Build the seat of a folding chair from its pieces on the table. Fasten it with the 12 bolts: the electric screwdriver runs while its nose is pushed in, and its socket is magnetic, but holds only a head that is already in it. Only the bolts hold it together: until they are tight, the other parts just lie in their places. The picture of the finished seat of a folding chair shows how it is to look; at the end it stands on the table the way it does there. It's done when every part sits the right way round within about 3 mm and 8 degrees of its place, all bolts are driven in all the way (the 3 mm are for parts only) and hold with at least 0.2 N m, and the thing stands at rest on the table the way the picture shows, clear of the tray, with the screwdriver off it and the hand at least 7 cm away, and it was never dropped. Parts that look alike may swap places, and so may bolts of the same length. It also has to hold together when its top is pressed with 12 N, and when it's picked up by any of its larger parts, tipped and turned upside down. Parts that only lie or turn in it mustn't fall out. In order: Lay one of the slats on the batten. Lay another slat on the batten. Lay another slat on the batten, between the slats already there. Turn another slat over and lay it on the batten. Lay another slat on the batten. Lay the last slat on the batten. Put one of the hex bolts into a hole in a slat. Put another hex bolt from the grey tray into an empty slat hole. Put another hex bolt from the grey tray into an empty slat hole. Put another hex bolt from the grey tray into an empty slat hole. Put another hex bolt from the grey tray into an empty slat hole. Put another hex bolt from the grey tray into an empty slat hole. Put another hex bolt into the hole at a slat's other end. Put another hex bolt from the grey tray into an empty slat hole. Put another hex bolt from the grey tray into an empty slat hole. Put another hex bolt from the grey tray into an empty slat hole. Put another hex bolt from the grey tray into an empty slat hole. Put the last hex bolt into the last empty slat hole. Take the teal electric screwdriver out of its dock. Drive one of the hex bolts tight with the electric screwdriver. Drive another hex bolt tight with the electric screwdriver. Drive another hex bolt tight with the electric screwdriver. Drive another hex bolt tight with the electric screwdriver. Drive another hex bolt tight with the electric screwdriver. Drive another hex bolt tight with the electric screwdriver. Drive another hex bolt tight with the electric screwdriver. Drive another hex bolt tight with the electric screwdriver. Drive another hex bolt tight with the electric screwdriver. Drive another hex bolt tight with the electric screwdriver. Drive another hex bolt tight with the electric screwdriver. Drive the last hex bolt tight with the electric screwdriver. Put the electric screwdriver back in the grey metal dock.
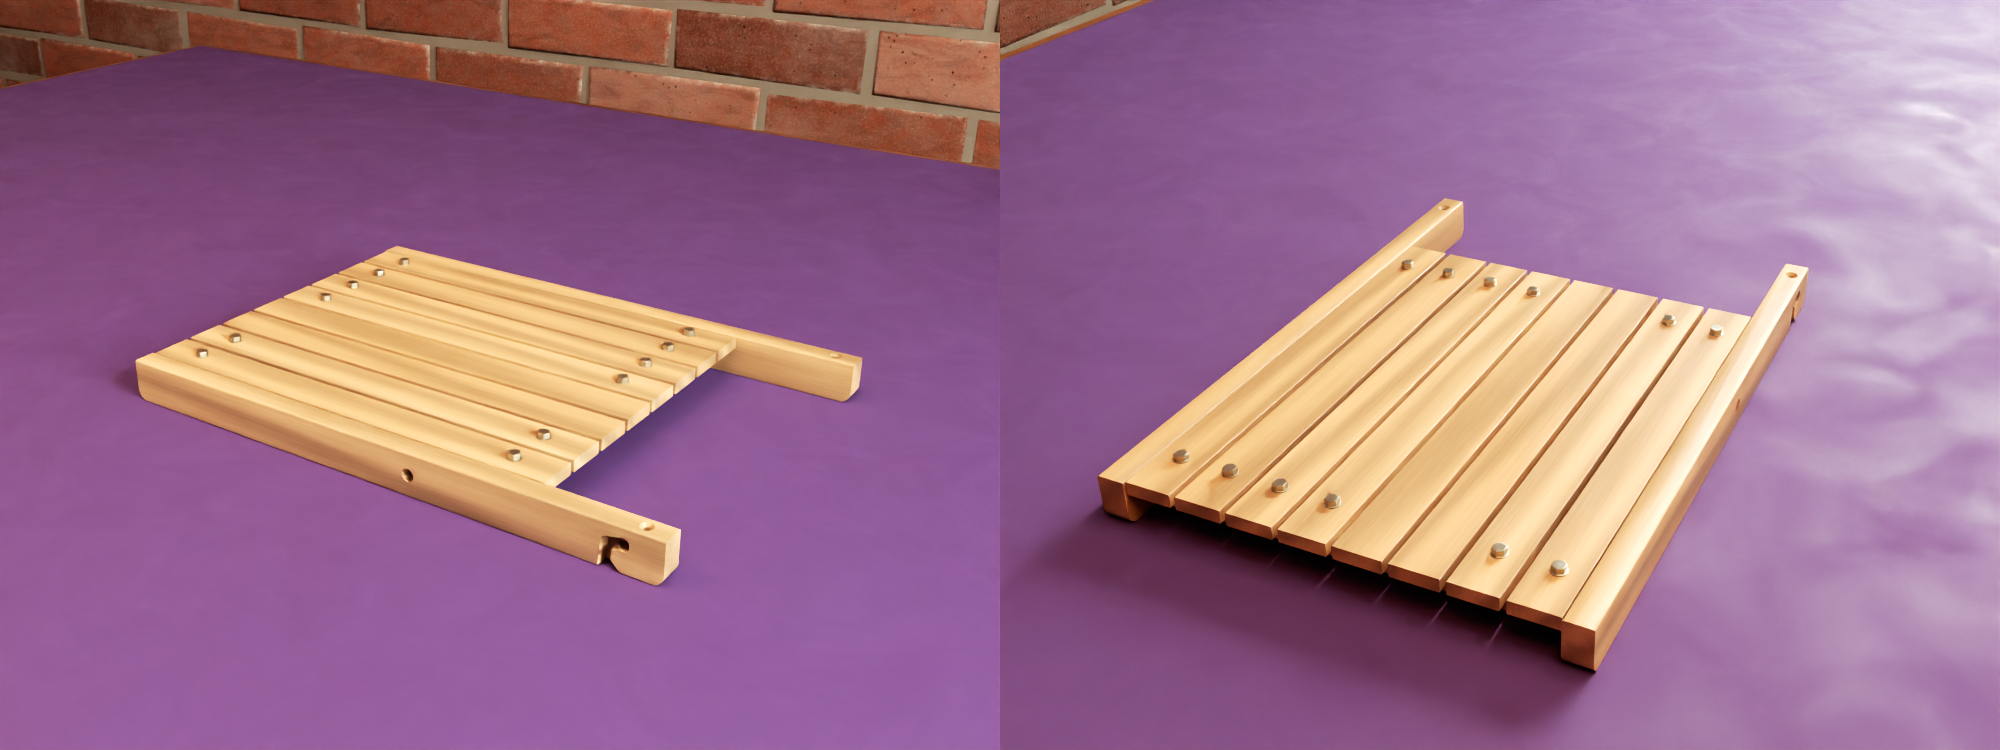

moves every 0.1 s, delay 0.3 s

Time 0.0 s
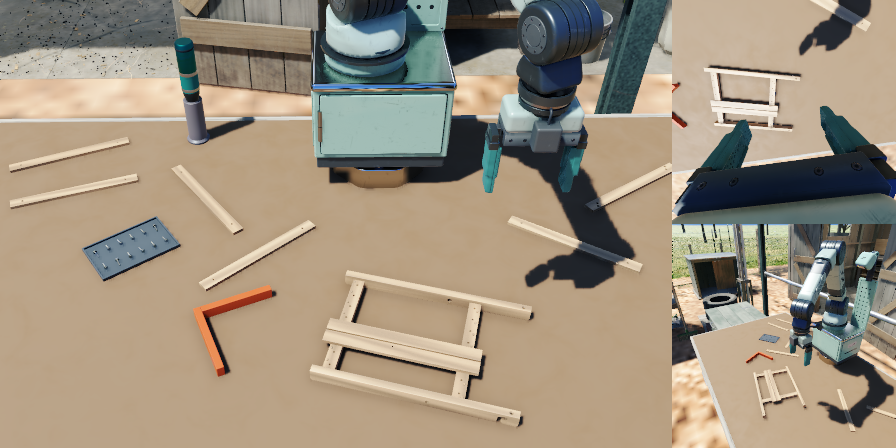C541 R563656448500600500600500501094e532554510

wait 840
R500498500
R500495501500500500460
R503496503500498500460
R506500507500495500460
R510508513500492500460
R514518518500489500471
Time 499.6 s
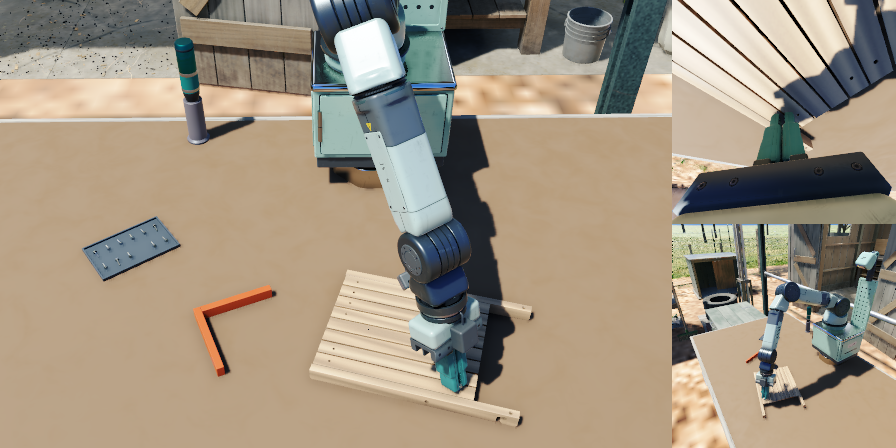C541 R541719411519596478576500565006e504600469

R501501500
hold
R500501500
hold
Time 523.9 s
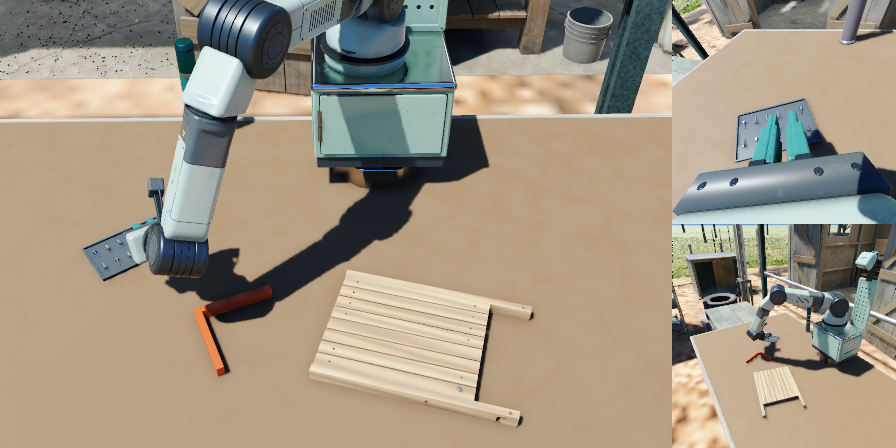C541 R413710485455549575586500551013e467613476

R498514485
R499511492
R499507497
R500503499
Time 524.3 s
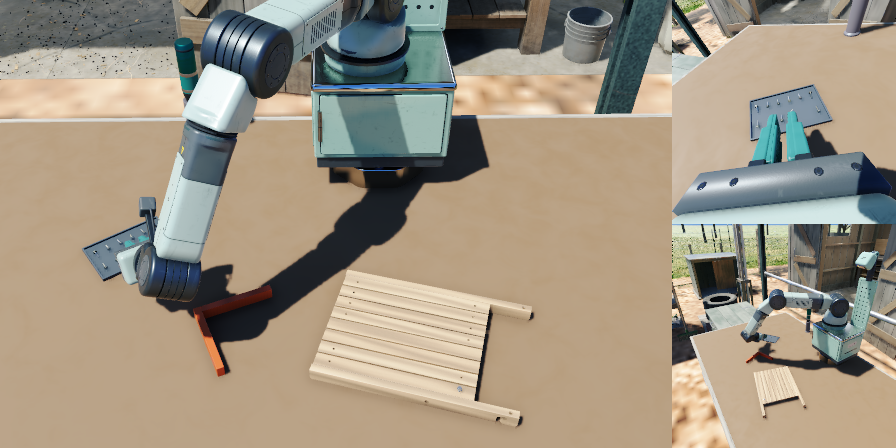C541 R412713476455549575586500551013e468620475

hold
hold
hold
hold
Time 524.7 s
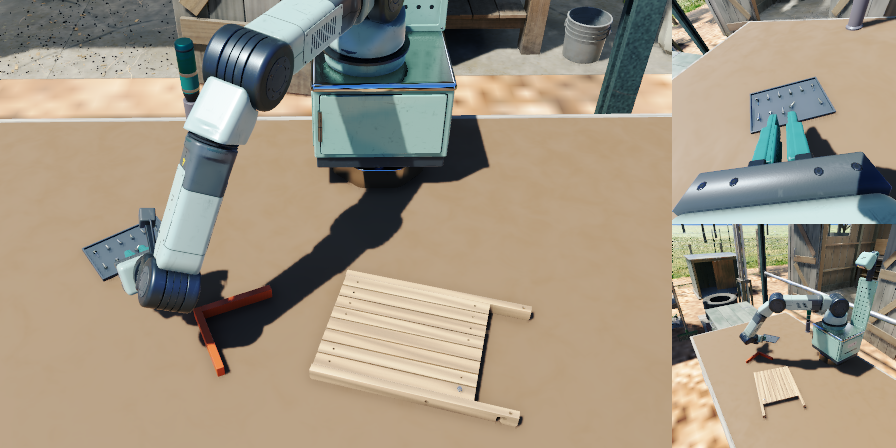C541 R412715474455548575586500551013e468625474

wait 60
R499501501
R497502503
R495504507500499500500e493500504
R493506512
R491507515500499500500
R489508516500498500500
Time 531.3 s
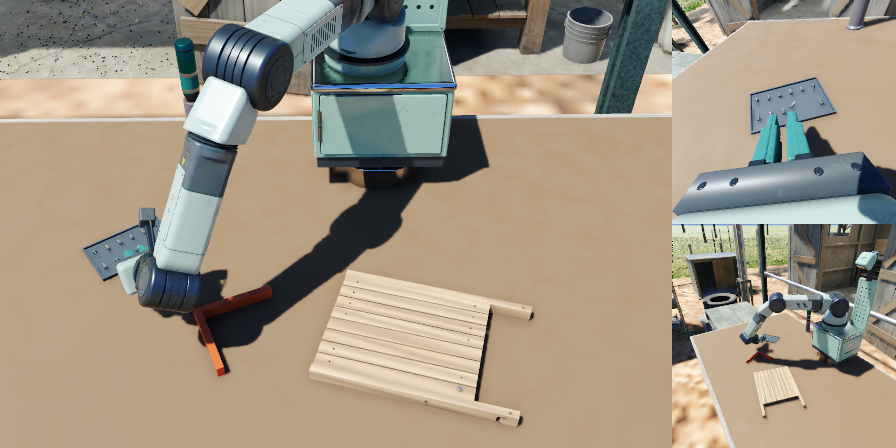C541 R411716475455549575586500551013e468625474

R490508515
R492508512500499500500
R495507507500499500500
R498505503
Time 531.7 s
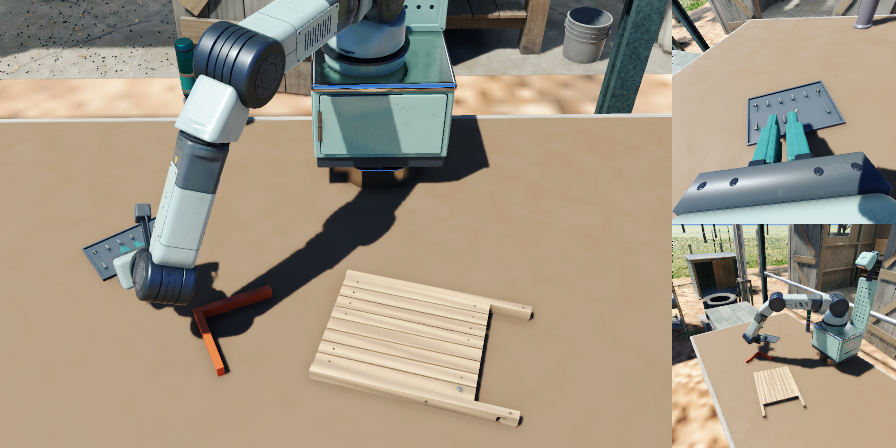C541 R407719481453548574585500553013e464625476

R500503501
R500503500
hold
hold
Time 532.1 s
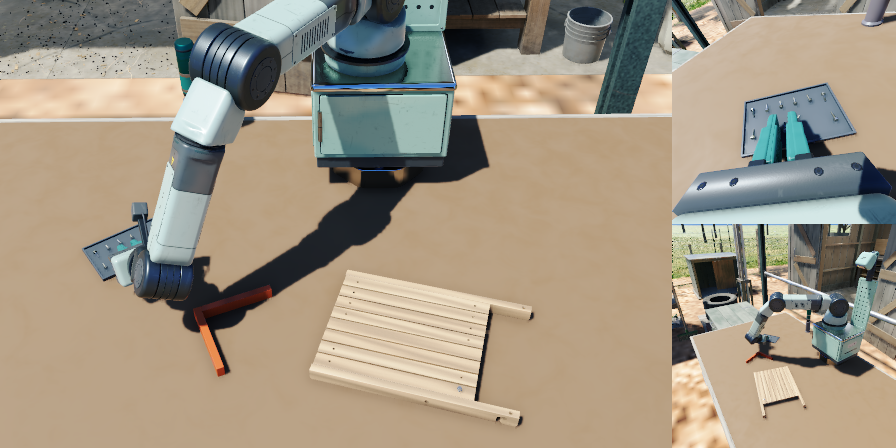C541 R405722484452549573584500554013e463626477

R501502500500500499487
hold
hold
R500502501
hold
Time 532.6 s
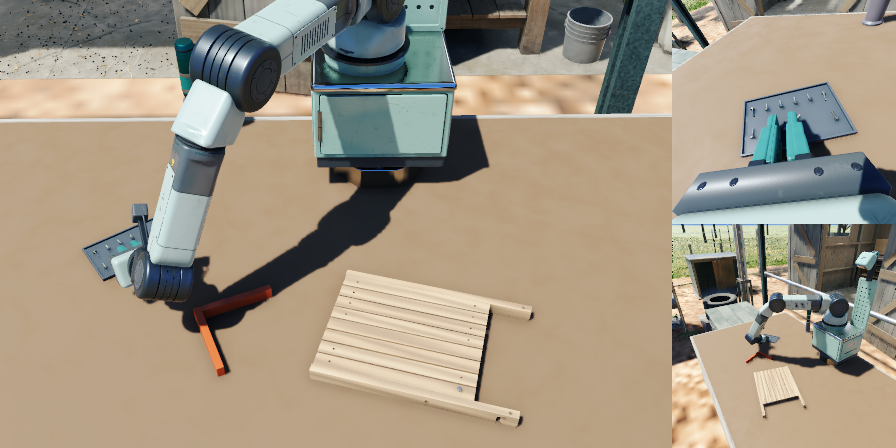C541 R405722484452548574584500554013e463627477

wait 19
R500501501
R500499501
R500495501
R501490499
R505486497499500500500
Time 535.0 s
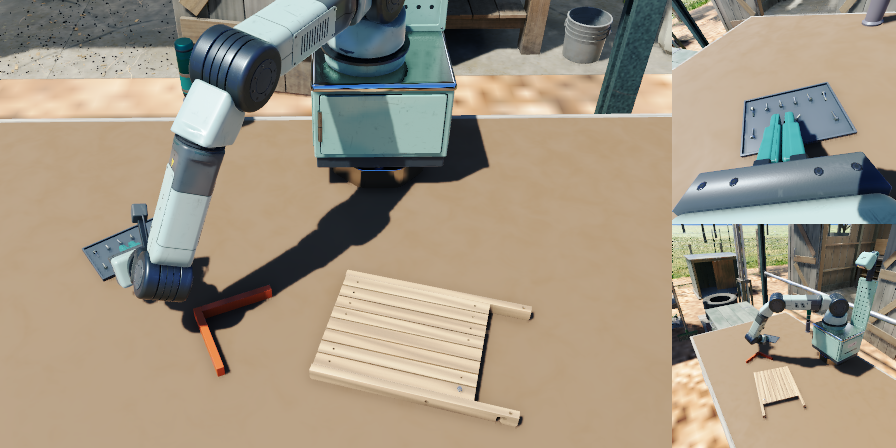C541 R405722484453549573584500554006e463627477

R511484495497500499500
R518483490495500497500
R527483485493500495500
R535483482492500494500
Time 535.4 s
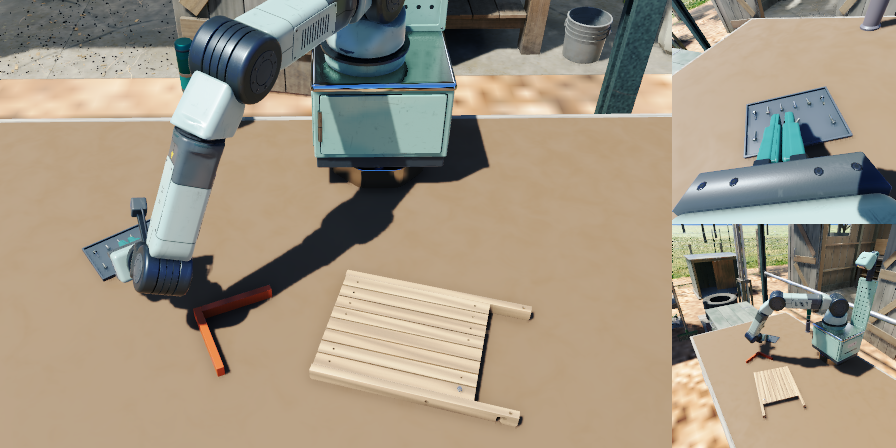C541 R406718484453549573584500554006e464622477

R540483480491500494500
R542485479490501494500
R544487477489501493500
R544490478490501493500
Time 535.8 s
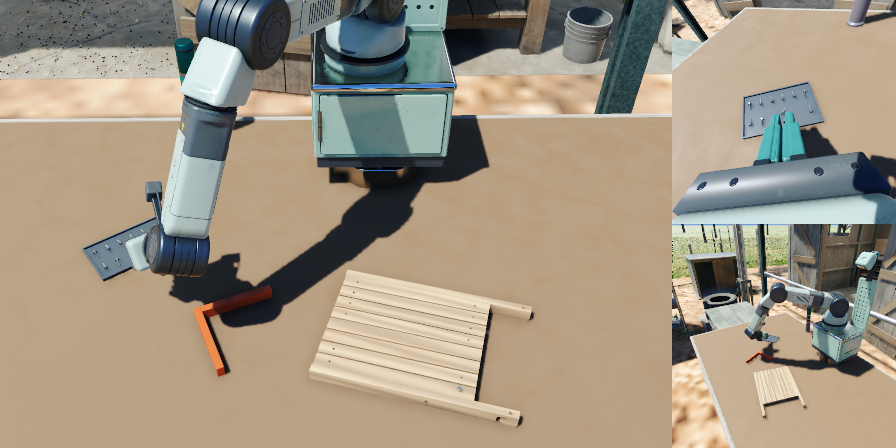C541 R417711478456559567584500555006e468608477

R545493478490500493500
R544496479489500492500e508481506
R546498477489500492500
R546499477489500493500
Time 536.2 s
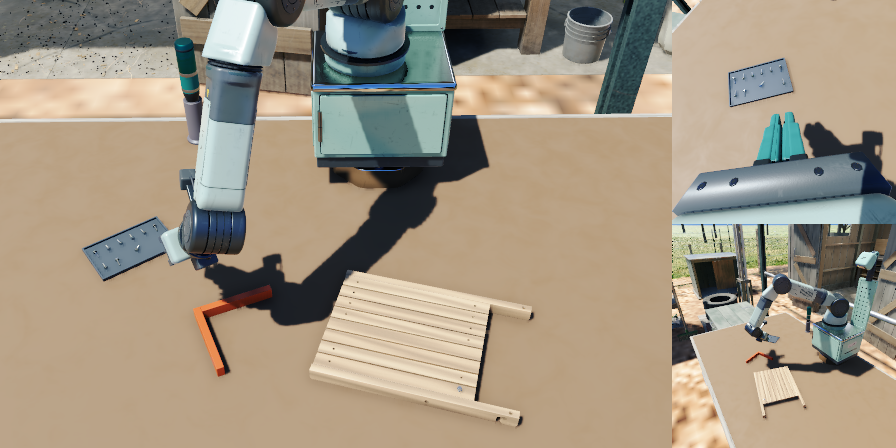C541 R436705468462573557584501554006e474595479

R547500476489500493500
R546500477489501492500
R546499478489500492500
R546499478488500493500
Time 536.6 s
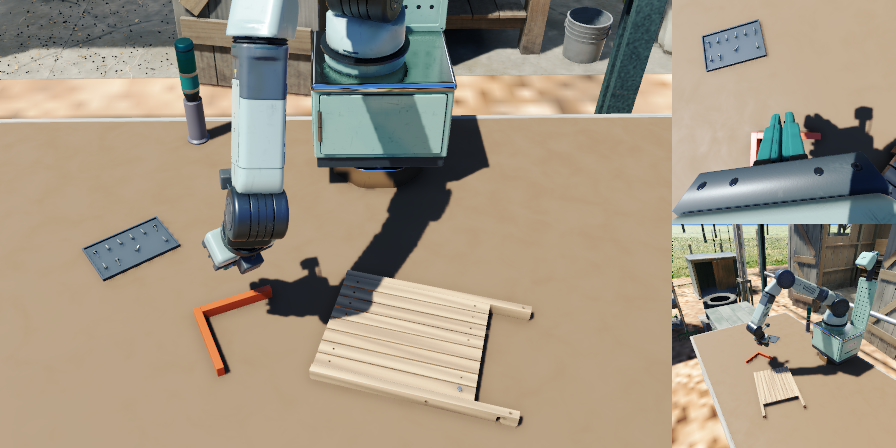C541 R454704460470583546584500555006e480588480

R546500479488500493500e508492502
R546500478489500492500
R546500478489500492500
R547500477489500493500
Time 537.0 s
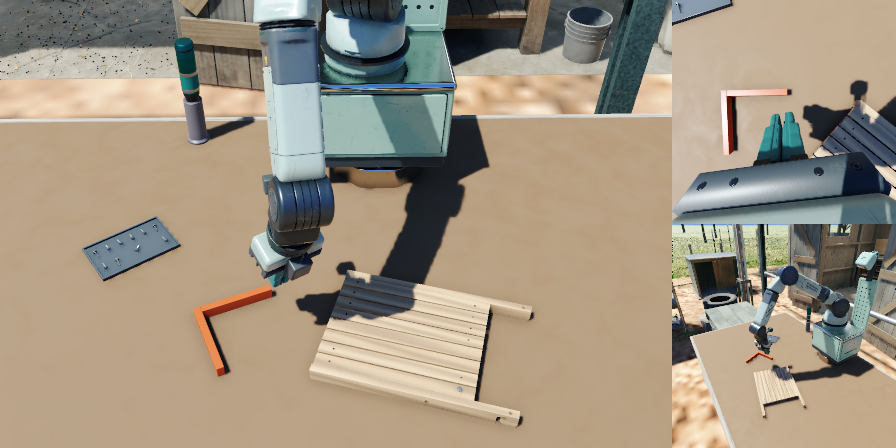C541 R477704449481594529584501554006e485583481

R549500476489500493500
R548502475488500492500
R548503476488500492500
R547504477488500492500
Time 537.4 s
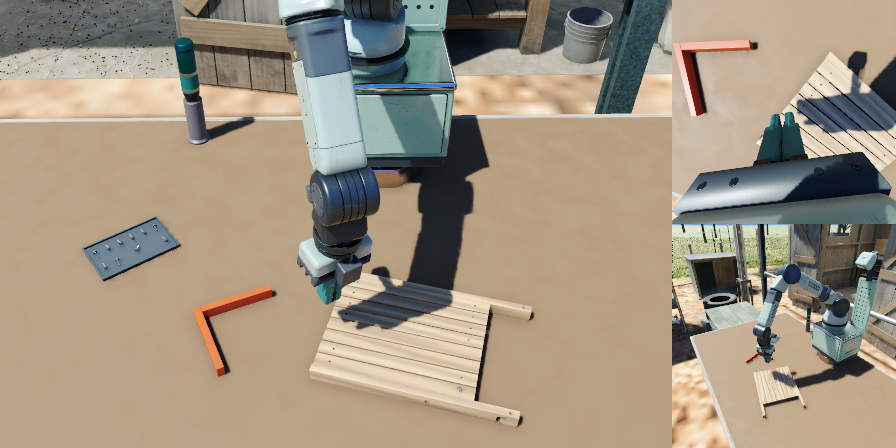C541 R497704439491599513584500554006e490582481

R545505478489500493500
R545506478489500493500
R544505478489500493500
R539505481490500494500
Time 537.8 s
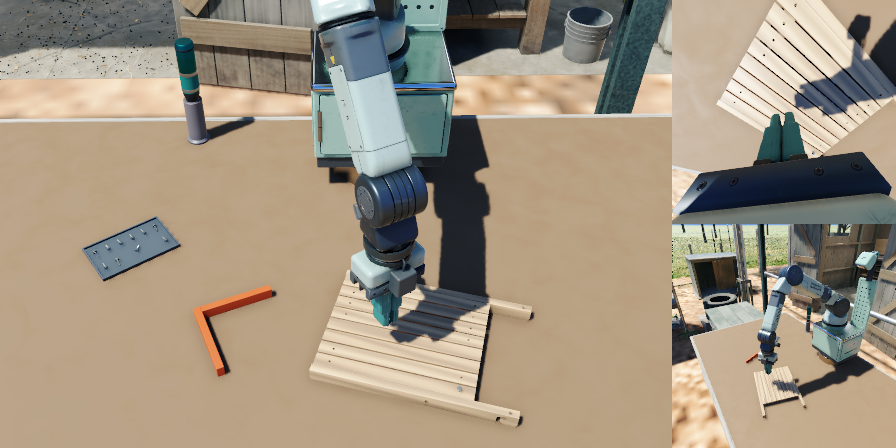C541 R518705429503600496584500554006e497582478

R530506485492500495500
R521507490495500496500
R510506494497500498500
R504504498
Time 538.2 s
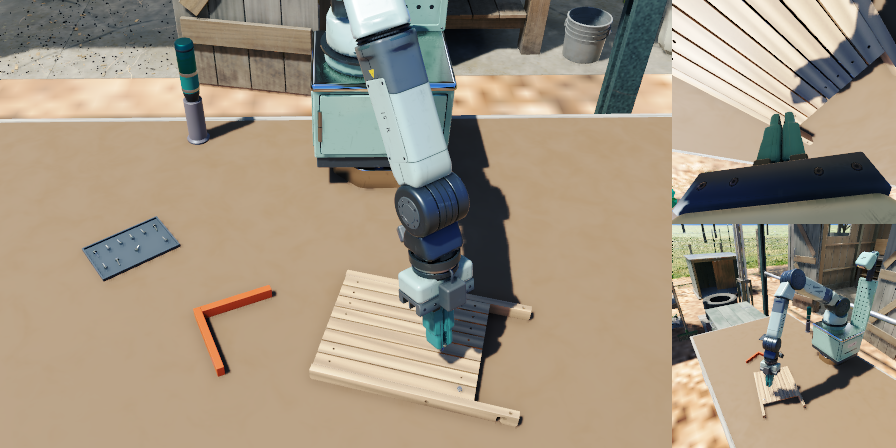C541 R537707420512597481584500554006e506585476

hold
hold
hold
hold
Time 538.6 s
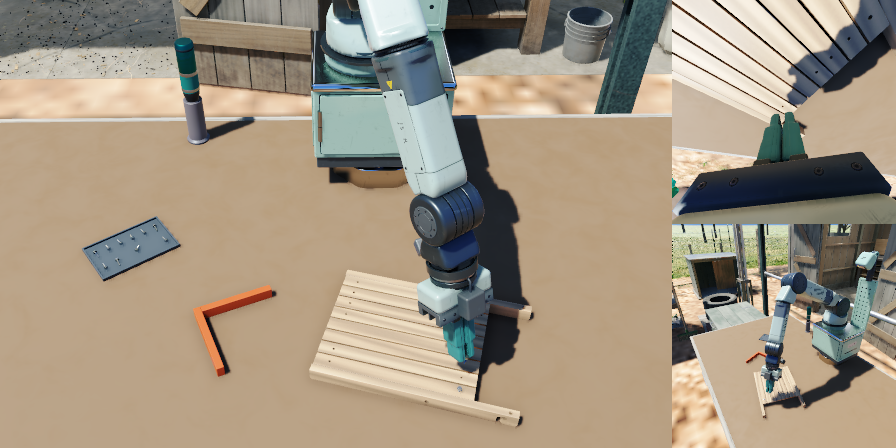C541 R543709417516596475584500554006e510588474

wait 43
R500502500
R500505500
R500509500
R500513500
R500514500
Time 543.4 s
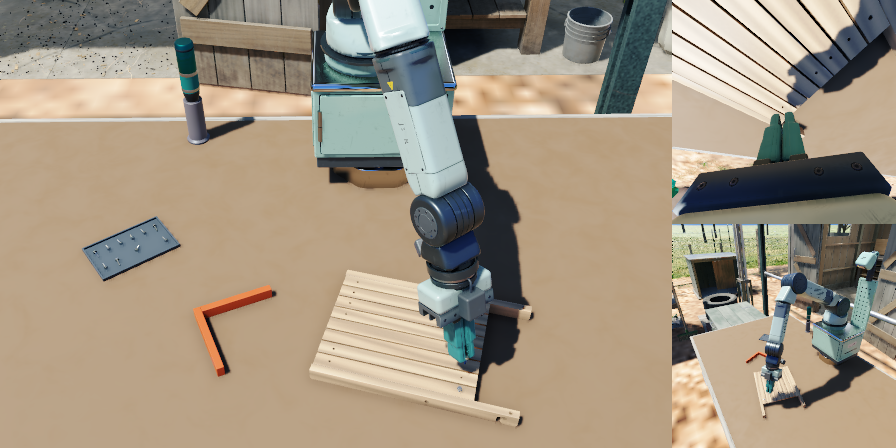C541 R543710417516596476584500554006e510588474

R500512500
R500508500
R500504500
R500503500
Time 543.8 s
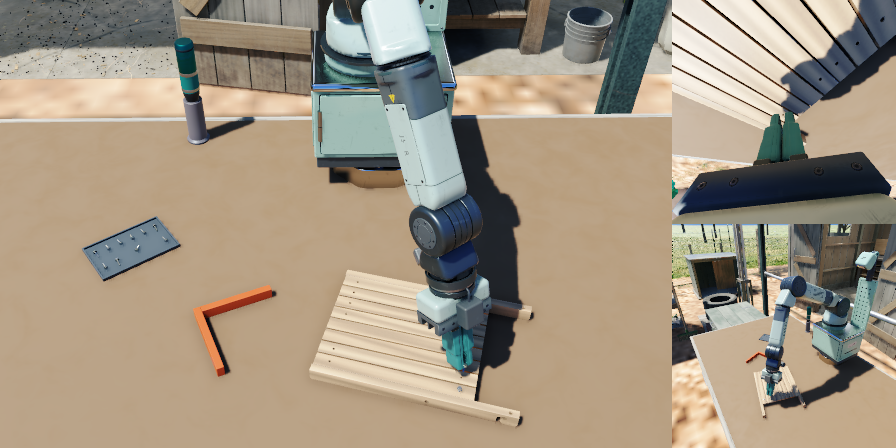C541 R543715417516596476584500554006e511592472

R500503500
R500503500
hold
hold
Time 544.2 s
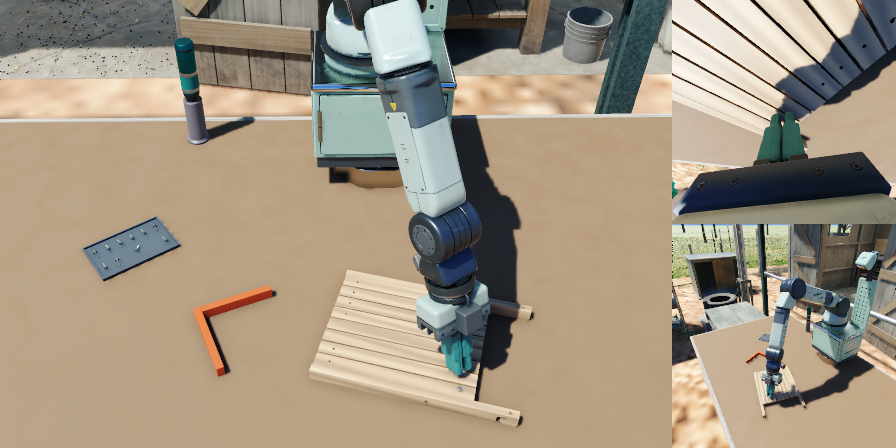C541 R543718417516596475584500554006e512594471

R499502501500500500500
R498502501
R498502500
R499502499
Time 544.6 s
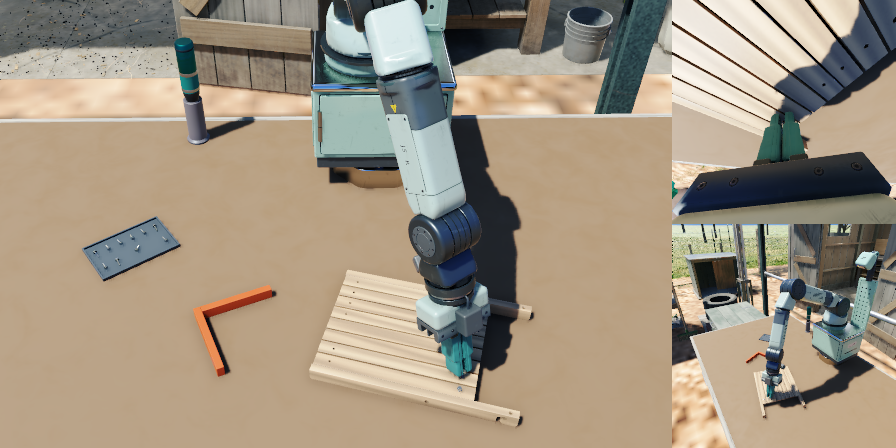C541 R543718417516596475584500554006e512594471

hold
R501500500
R500501501
hold
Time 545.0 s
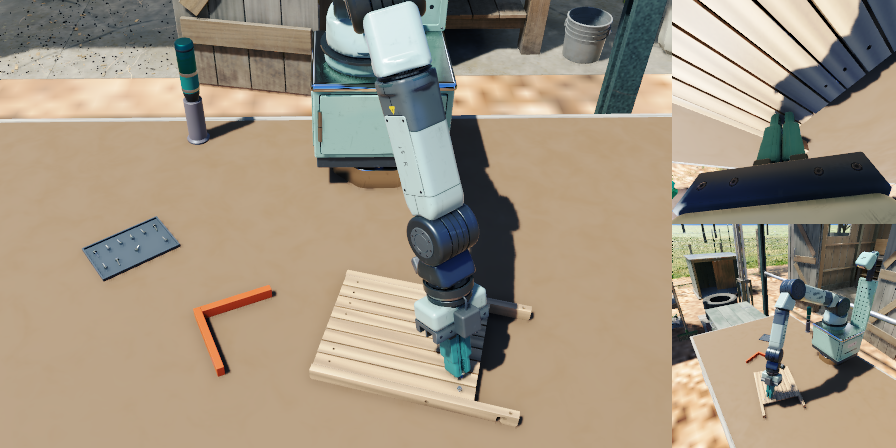C541 R543719417516596475584500554006e512594471

hold
hold
hold
hold
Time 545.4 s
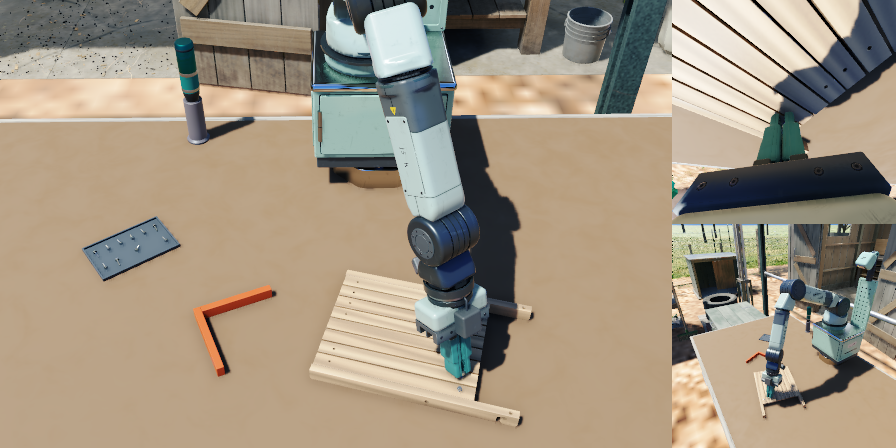C541 R543719417516596475584500554006e512594471

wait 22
R500500500500500500514
R500500500500500500507
hold
hold
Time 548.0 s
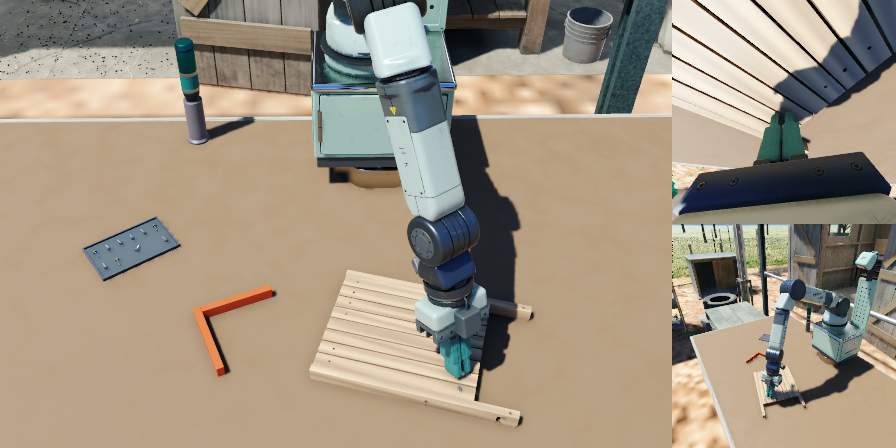C541 R543719417516596475584500554006e512594471

hold
R500498500
R500496499
R500493500
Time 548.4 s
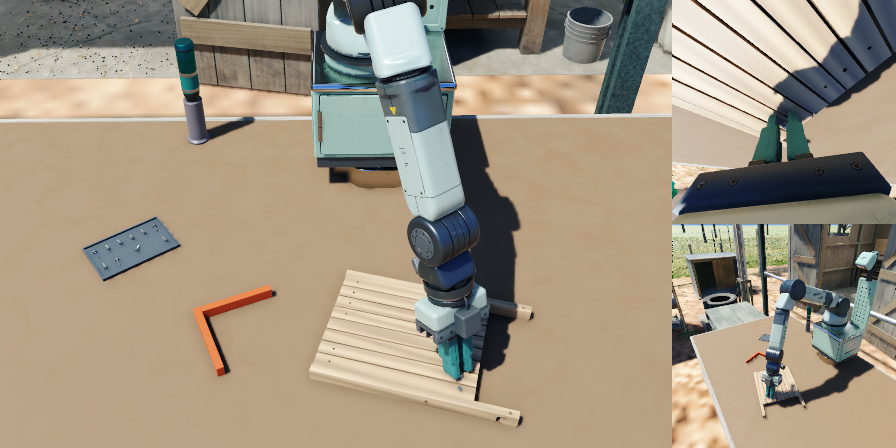C541 R543719417516596475584500554013e512594471

R498490501
R491487505502500502500
R483486509505499503500
R474488516507499504500
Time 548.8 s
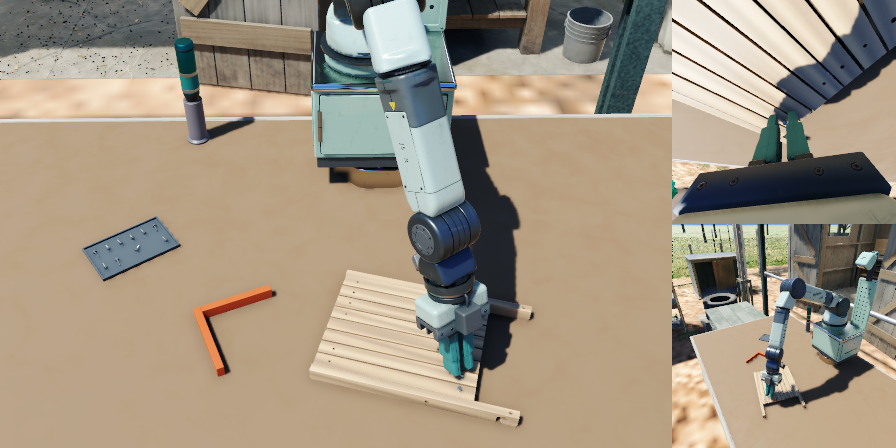C541 R543717417516596475584500554013e512593471

R466490521509499505500
R461491523510499507500e475490508
R458493523511499507500
R457494524511499507500
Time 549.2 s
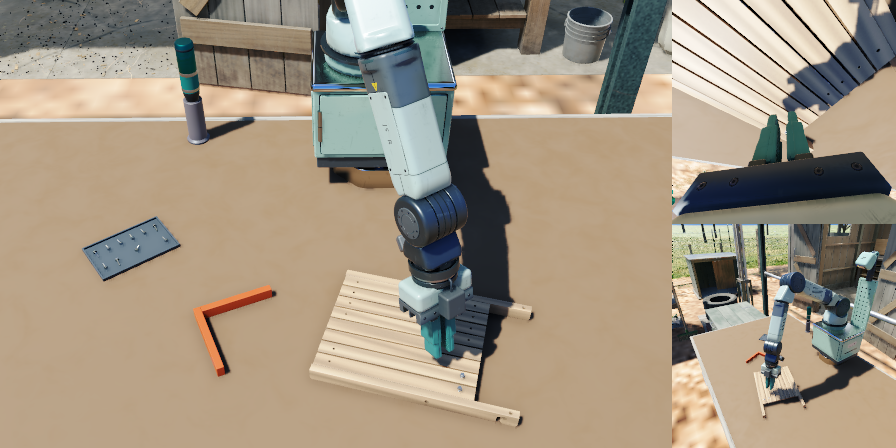C541 R534711422511598483583500555013e507588474

R460495526511499507500
R460495526511498508500
R459496525511498508500
R459497525511499508500
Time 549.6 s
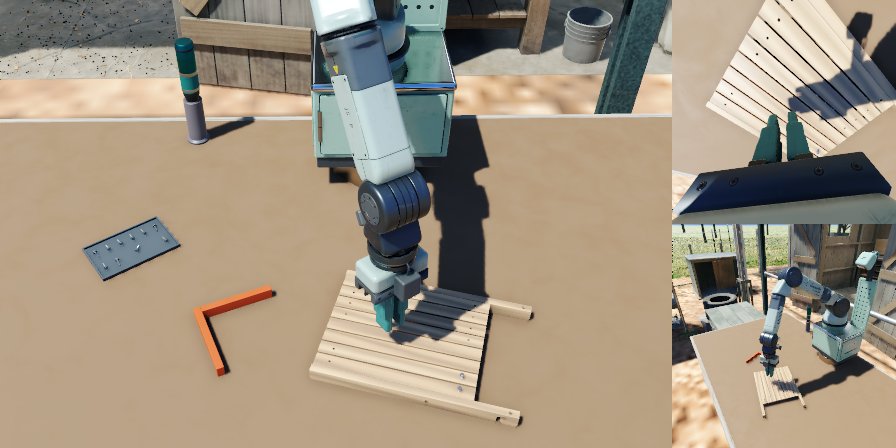C541 R516708433501600499582500557013e496584477

R458498525511499508500
R458499524511499507500
R458498524511499507500
R458498523510499508500
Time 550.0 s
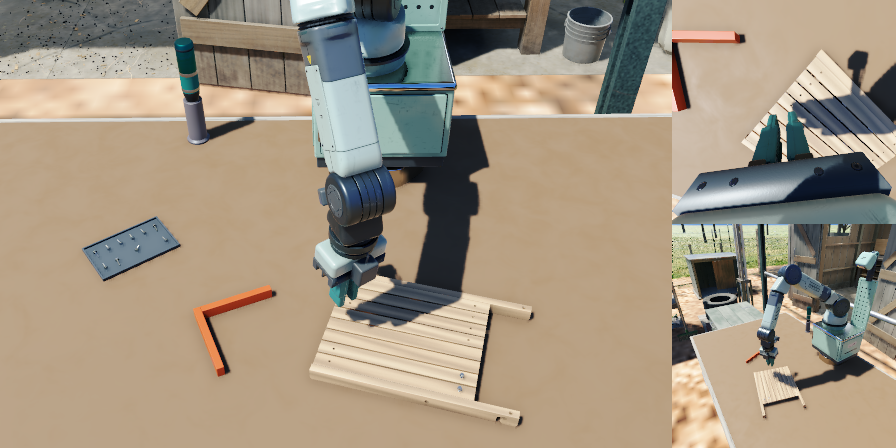C541 R498706444489598515581500559013e491582480

R458498524510499508500
R458499525511499508500
R458500524511499508500
R459500523510498508500
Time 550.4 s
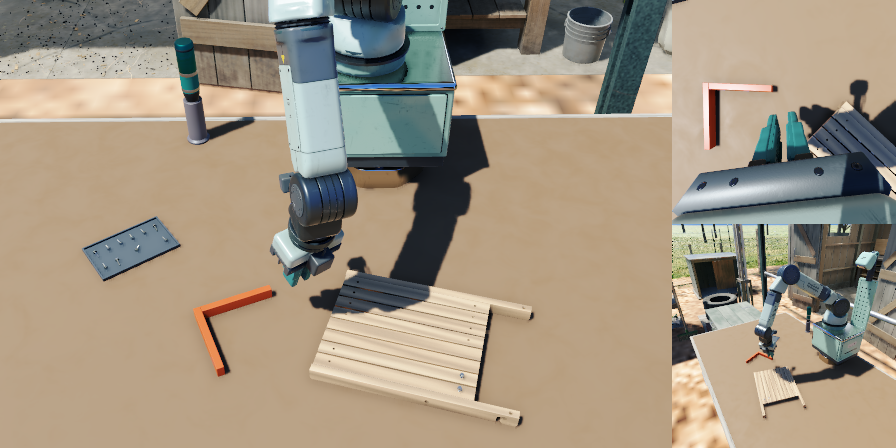C541 R479706454478593529580500560013e487582481

R459499524510498509500
R459499524510499509500
R459501523510499508500e489513496
R460502522510498508500
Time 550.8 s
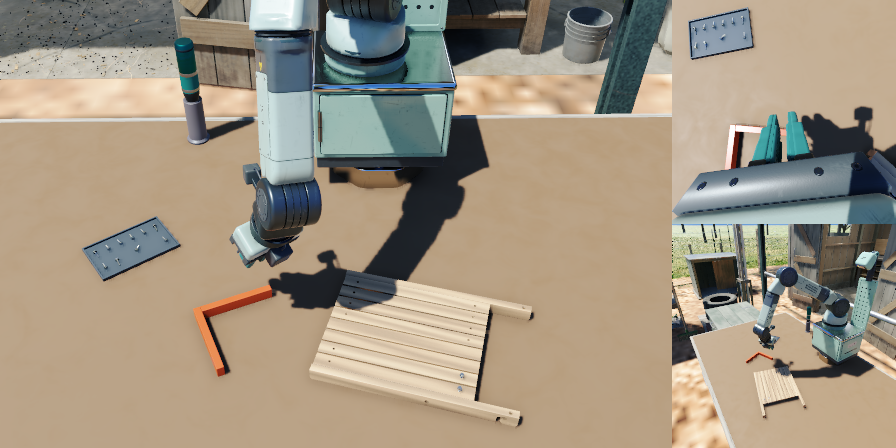C541 R461705465467584543579500562013e484585480

R461503523510498508500
R461505524510499508500
R461508525510499508500
R461510523510499509500
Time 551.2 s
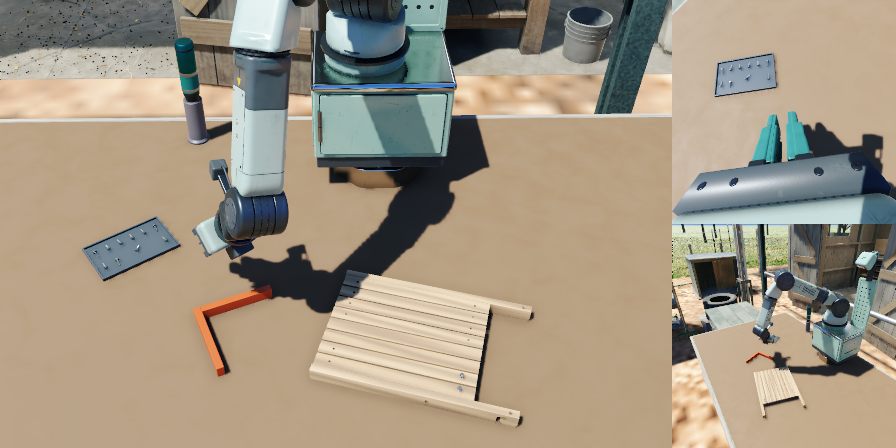C541 R443706475456572554578500563013e480590479

R463512521509499508500
R469513518507498507500
R476512513506498505500
R486510508504499503500
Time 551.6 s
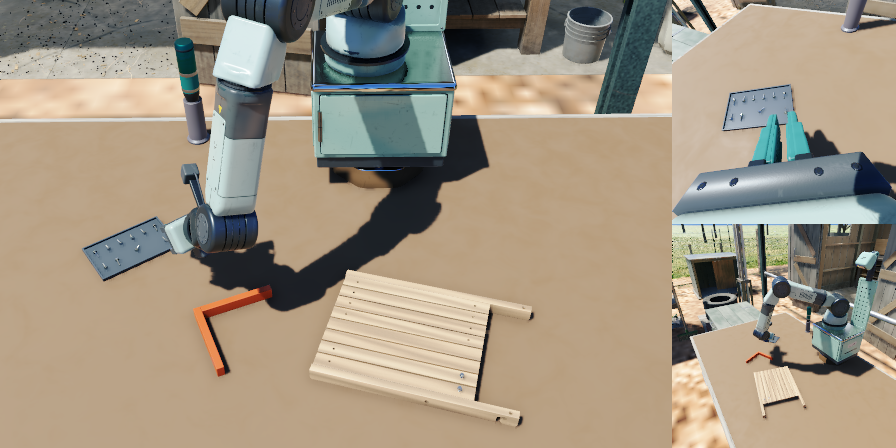C541 R426710485448557563577500564013e476600476

R494507504
R499504501
hold
hold
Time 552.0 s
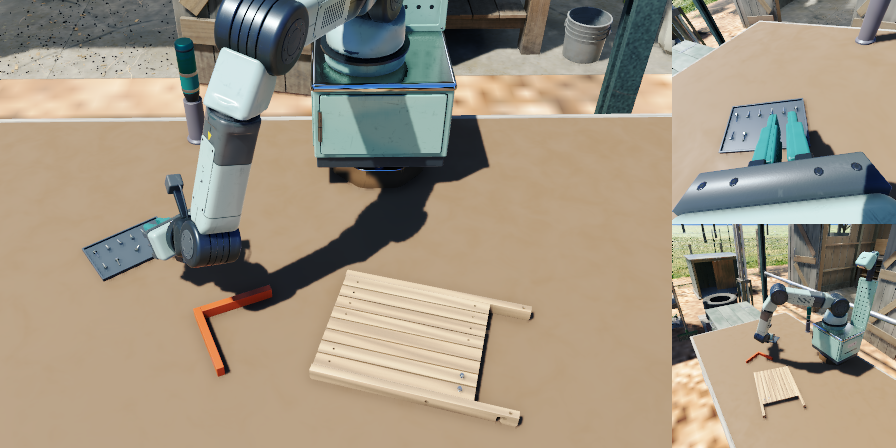C541 R417714490443549566576500565013e474610474

R500500500
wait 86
R498501501
R496502504500501500500
R492505508500502500500
R489508511500502500500
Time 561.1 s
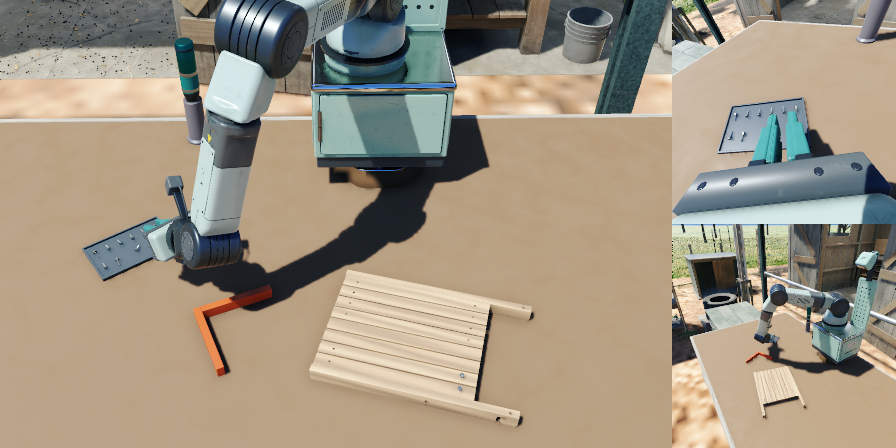C541 R417715490443549566576500565013e473611474

R488509513500502500500
R488508514500502500500e487507505
R489508513500502500500
R492507510
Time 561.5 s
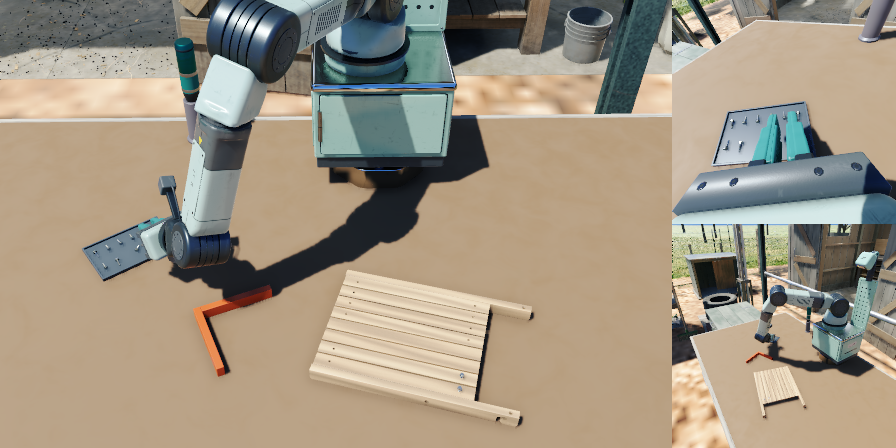C541 R413718494445549568577500563013e471614474

R495506506500501500500
R498505502
hold
R500502500
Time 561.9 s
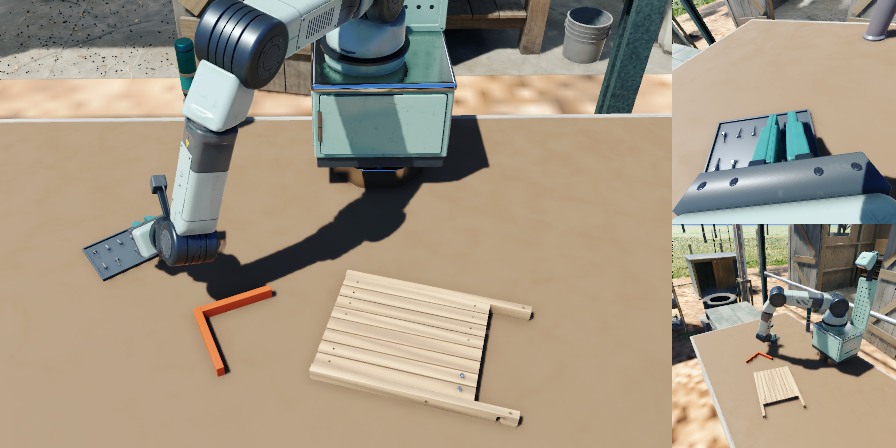C541 R408721499446549569579500561013e466617476

R500501500500500500487
hold
hold
hold
hold
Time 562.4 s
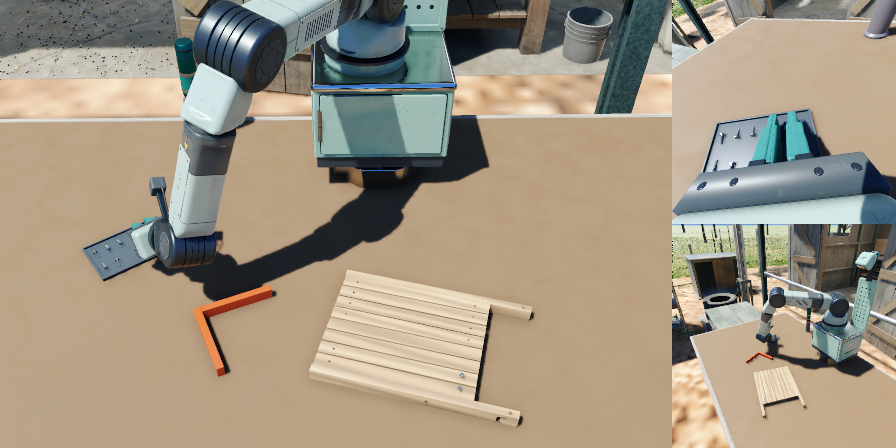C541 R408722499447549569579500561013e465618476

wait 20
R500499500
R500496500
R500491500
R501487500
R507485496498500499500
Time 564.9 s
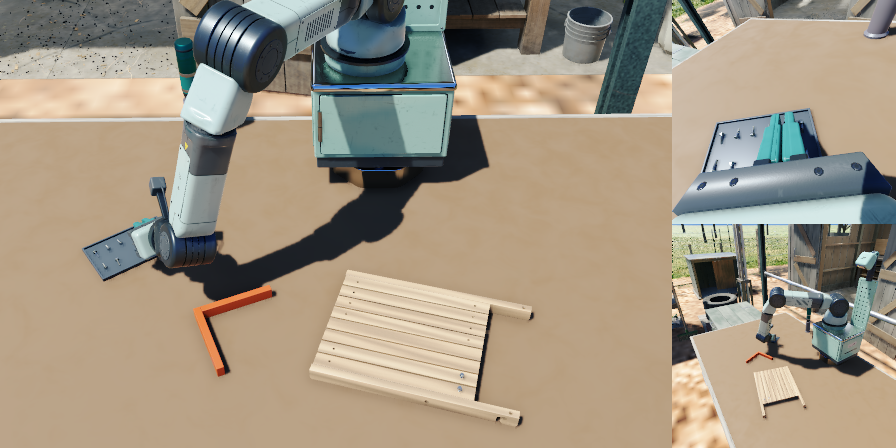C541 R408722499447549569579500561006e465618476

R516483492496500497500
R525482487494500496500
R532482484493500495500
R538484482492501493500
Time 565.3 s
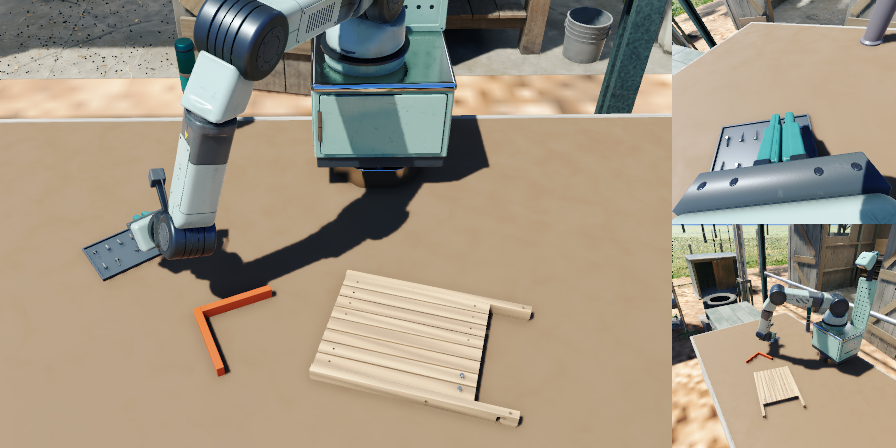C541 R409717499447550569579500561006e467612477

R541486480491501492500
R543487479491500492500e511468510
R544489480490500493500
R544492480490501492500
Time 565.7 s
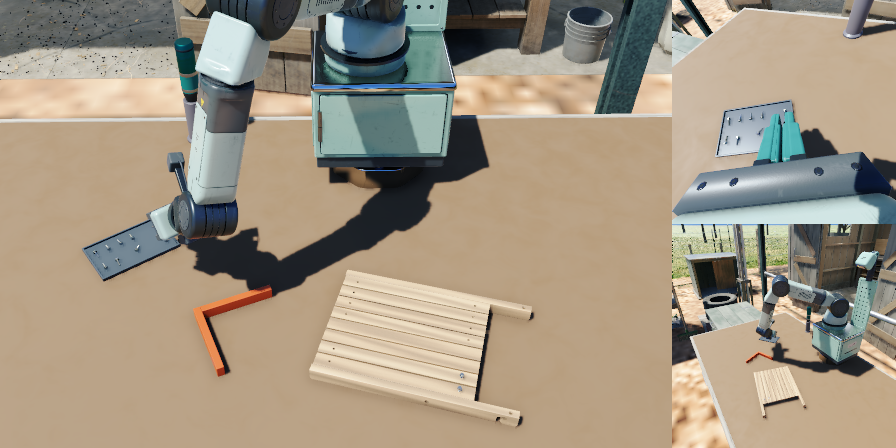C541 R423709492451561563579500561006e472598478

R544495479490500492500
R545497477490500492500
R546498477490500492500
R547499478490501491500
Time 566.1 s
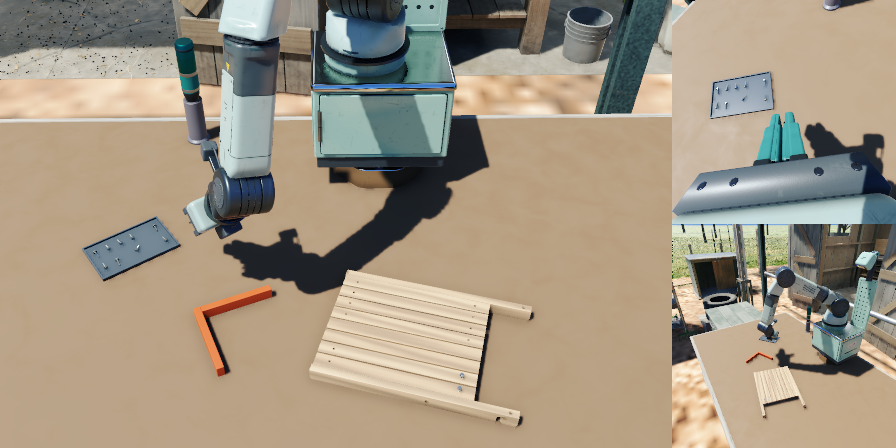C541 R442705483459575552579500561006e478586482

R547500479489500491500
R547501479489500492500
R548502479489500492500e508493503
R547501479490500491500
